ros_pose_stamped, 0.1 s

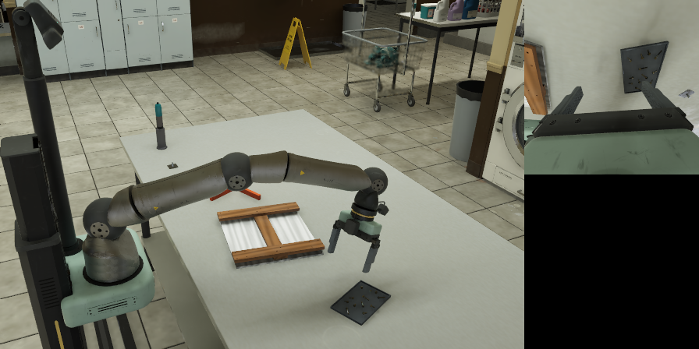R 632 -285 86, -32 -12 -94, 34 -94 0, 110. Base. Camera -43 -1227 919, 36 82 -45, 92 -40 0
pose: {position: {x: 0.6325, y: -0.2845, z: 0.0864}, orientation: {x: 0.970, y: 0.167, z: -0.172, w: 0.031}}
gripper: {position: 0.1100}
base: {forward: 0.0000, left: 0.0000, turn_left: 0.000}

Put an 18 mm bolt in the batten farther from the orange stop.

pose: {position: {x: 0.6321, y: -0.2842, z: 0.0868}, orientation: {x: 0.970, y: 0.167, z: -0.172, w: 0.031}}
base: {forward: 0.0001, left: -0.0392, turn_left: -0.002}
